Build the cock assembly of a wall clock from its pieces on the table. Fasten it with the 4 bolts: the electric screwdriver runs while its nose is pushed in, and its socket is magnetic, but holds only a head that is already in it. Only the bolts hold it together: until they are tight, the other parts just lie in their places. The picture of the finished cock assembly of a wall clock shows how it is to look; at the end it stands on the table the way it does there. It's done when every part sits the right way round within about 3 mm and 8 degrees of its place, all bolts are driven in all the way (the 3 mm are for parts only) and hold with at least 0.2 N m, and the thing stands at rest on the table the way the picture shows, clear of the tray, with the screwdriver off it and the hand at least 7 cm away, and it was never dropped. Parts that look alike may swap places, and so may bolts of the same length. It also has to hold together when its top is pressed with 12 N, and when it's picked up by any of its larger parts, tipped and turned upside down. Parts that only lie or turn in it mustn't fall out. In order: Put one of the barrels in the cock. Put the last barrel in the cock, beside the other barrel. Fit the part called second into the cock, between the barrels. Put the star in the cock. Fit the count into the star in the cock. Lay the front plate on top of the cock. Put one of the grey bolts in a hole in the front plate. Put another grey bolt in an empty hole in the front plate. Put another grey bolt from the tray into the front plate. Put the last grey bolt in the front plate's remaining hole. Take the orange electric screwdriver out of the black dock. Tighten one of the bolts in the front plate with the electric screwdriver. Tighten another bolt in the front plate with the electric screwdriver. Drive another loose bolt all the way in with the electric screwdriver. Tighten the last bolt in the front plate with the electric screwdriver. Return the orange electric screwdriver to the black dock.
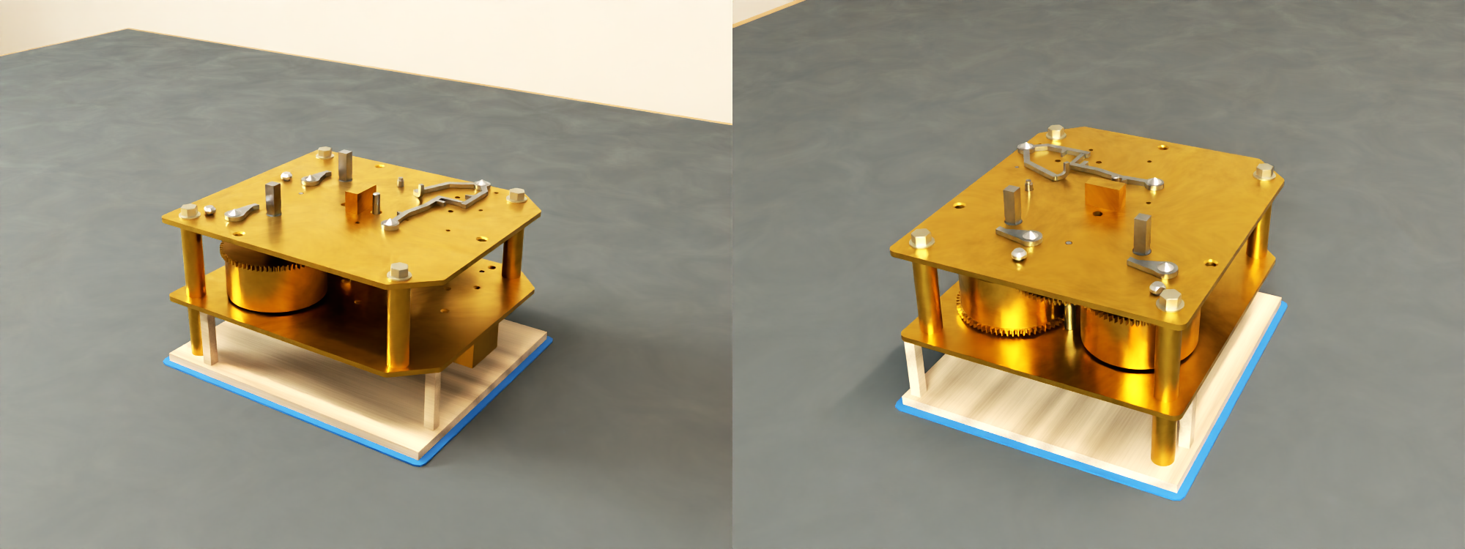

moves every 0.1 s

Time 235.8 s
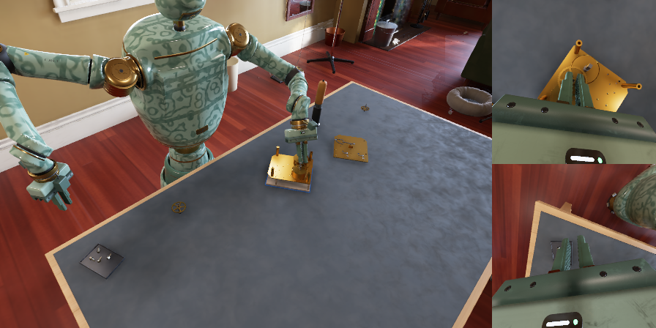C542 R363681401501600501522499598014e331588454 L555696468511583446401504486017e555658566

L500500500
hold
hold
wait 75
L500499501503500500500
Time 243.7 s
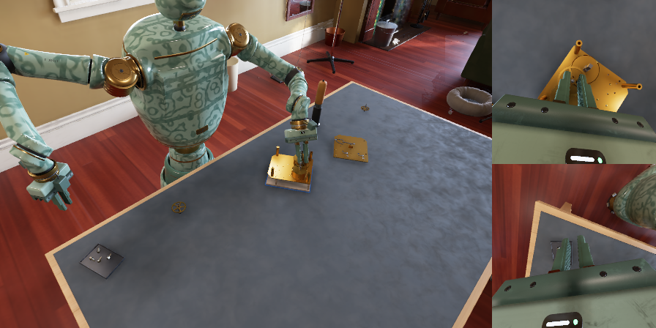C542 R363681401501600501522499598014e331588454 L555696468511583446401504486014e555658566

L500500501510501502500
L500500500517502504500
L499499501521502505500
L499499503523502505500
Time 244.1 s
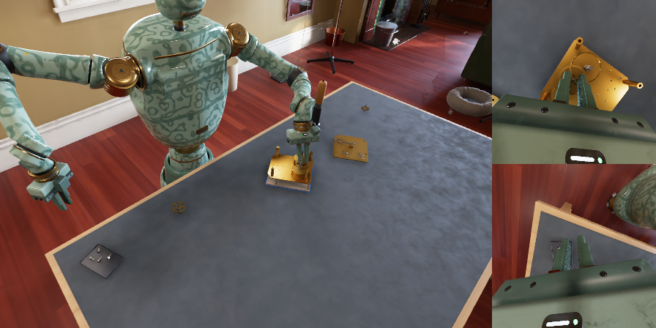C542 R363681401501600501522499598014e331588454 L555696468506593464401502489014e558655556

L500501503524502505500
L500503502523502504500
L500502502519501503500
L499501502514501503500
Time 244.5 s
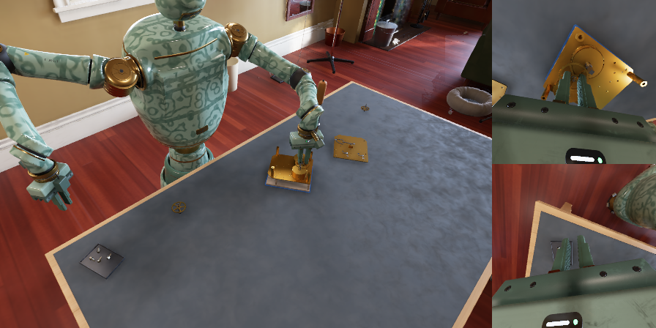C542 R363681401501600501522499598014e331588454 L555696469500600495400499492014e558648540

hold
L500500500502500500486
hold
hold
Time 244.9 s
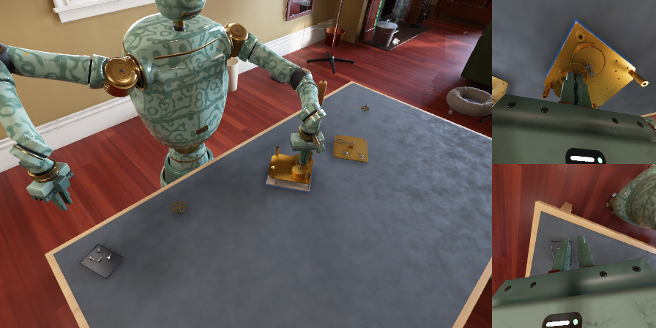C542 R363681401501600501522499598014e331588454 L555696469499600502400499492003e557647537

hold
hold
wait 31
L500499500500500502500
L501499500501501504500
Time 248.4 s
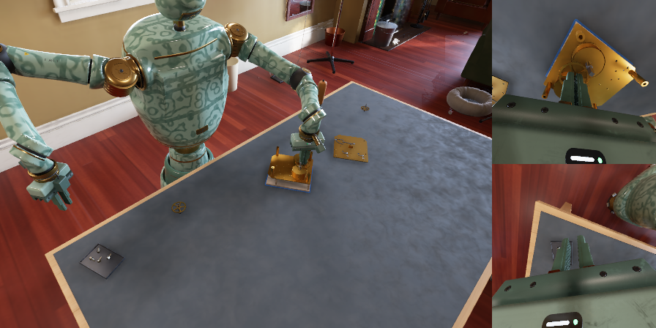C542 R363681401501600501522499598014e331588454 L555696469498600502400498492003e558647537

L501499499501502505500
L502499499501503505500
L501498499501502504500
L501497499501502504500
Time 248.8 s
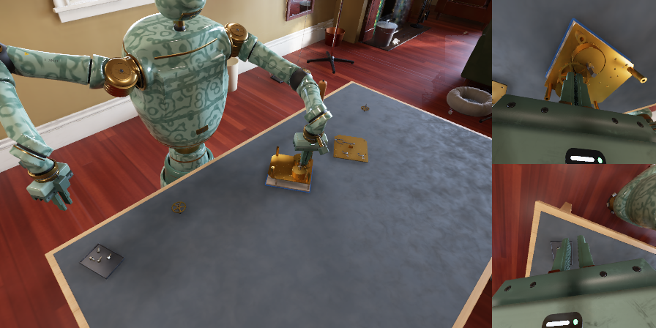C542 R363681401501600501522499598014e331588454 L556696469491599504401491495003e557646535

L502495499500505504500
L504494499499510504500
L504495500498518503500
L502497501497527502500
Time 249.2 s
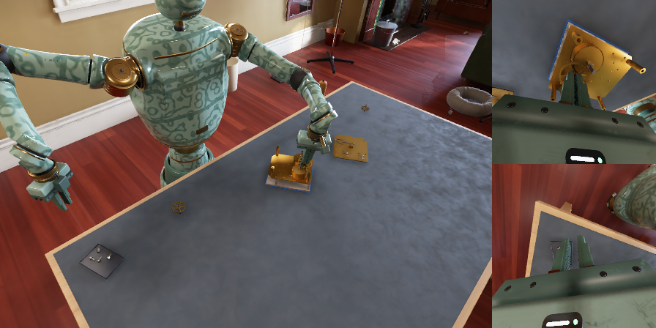C542 R363681401501600501522499598014e331588454 L558694468486599505402485511003e557645534

L501499501496531502500e496508499
L500499500496532502500
L500500500496533502500
L500500501496533502500
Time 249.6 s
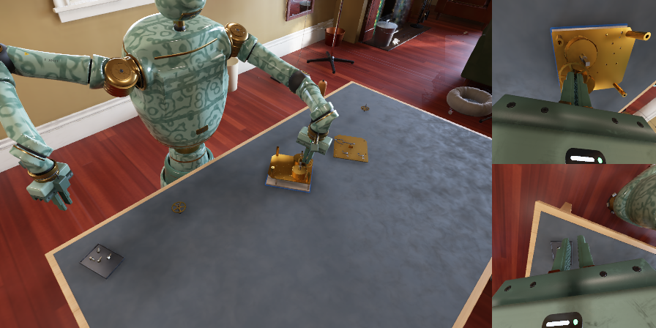C542 R363681401501600501522499598014e331588454 L559694468485599506418484555003e556648533

L499500501496532502500
L499499500496532502500
L499500500496530502500
L500500500496525502500
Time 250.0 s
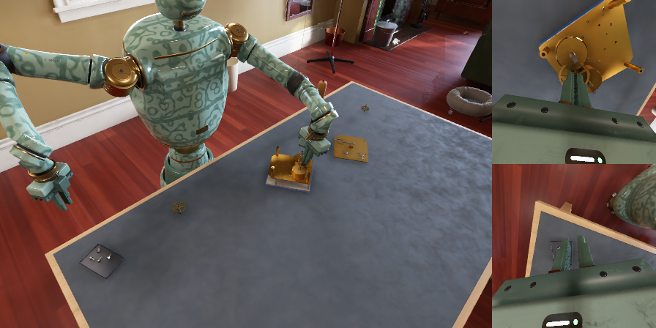C542 R363681401501600501522499598014e331588454 L560694467484599507453486587003e554650533

L500500500498517501500
hold
L500499500
hold
